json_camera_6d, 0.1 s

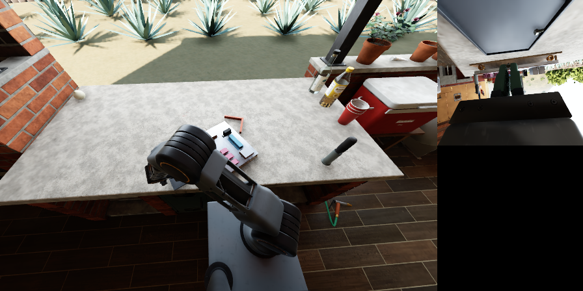R -147 112 732, 54 2 84, -66 -61 44, 6. Base. Head -4 54. Camera 716, 0 -59 -81
{"arm": {"position": [-0.147, 0.112, 0.732], "rotation": [-0.518, 0.796, 0.315, -0.663, -0.605, 0.440], "gripper": 0.006}, "base": [0.000, 0.000, 0.000], "head": [-0.069, 0.943]}

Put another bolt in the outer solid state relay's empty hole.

{"arm": {"position": [-0.123, 0.106, 0.730], "rotation": [-0.692, 0.625, 0.362, -0.384, -0.743, 0.549], "gripper": 0.000}, "base": [0.000, 0.000, 0.000], "head": [-0.071, 0.943]}
